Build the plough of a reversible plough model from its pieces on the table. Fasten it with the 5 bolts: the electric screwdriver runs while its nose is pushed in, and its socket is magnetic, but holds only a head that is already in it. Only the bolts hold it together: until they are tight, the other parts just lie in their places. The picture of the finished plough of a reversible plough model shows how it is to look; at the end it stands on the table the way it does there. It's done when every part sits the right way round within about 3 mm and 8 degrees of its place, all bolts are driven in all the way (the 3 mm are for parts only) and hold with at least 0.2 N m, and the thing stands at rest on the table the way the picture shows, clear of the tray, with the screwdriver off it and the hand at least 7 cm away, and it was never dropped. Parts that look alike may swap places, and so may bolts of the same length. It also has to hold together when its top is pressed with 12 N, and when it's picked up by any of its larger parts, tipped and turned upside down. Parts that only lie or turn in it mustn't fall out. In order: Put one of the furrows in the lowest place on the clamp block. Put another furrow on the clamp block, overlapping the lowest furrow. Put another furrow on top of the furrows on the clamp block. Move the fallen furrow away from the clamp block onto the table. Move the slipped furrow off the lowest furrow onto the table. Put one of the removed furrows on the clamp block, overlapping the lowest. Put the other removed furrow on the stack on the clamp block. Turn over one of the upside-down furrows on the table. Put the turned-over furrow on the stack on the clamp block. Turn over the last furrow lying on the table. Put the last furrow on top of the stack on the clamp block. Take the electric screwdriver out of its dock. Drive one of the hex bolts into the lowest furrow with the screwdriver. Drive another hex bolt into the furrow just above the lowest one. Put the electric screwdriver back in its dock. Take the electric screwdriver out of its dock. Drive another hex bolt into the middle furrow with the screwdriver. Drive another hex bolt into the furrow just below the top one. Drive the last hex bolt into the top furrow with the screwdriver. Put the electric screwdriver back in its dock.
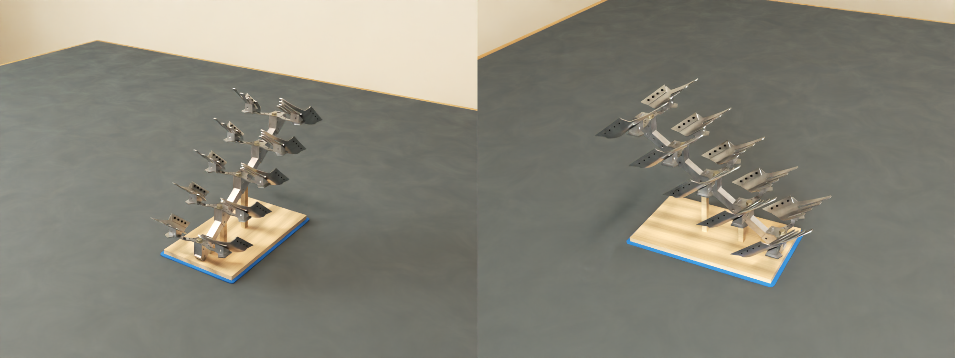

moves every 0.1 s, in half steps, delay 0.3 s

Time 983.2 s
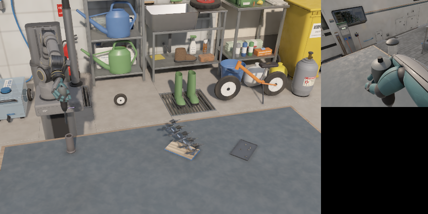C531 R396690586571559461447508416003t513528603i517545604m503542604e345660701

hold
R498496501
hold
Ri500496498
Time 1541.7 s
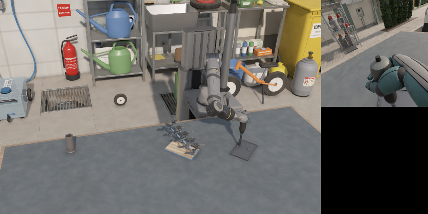C531 R611728609546551572580511441000t513531603i518545604m504542603e570675662

Rt501503499
hold
R498498501
hold
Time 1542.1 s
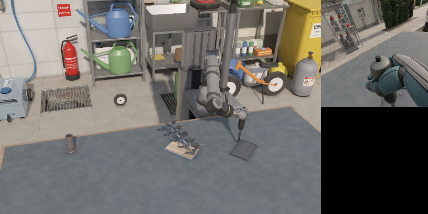C531 R610726613546550573580512442000t513531603i518545604m504542603e570672665

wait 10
Rt500503499
hold
Rt500503500m500500501
hold
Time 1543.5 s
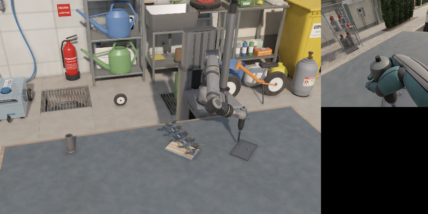C531 R610726613546550573581512442000t513531603i518545604m504542603e570672665

hold
Rt501504499
hold
hold
